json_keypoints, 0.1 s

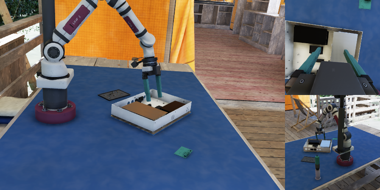R 428 19 105, 19 -22 -96, -63 -77 6, 80. Camera 282 -1167 557, 7 93 -35, 100 -5 8
{"arm": {"points": [404.6, 45.7, 219.5, 459.2, 57.4, 102.1, 396.1, -19.9, 107.6]}}

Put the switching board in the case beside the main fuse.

{"arm": {"points": [431.5, -4.6, 214.6, 480.8, 9.8, 95.2, 418.7, -68.2, 101.9]}}
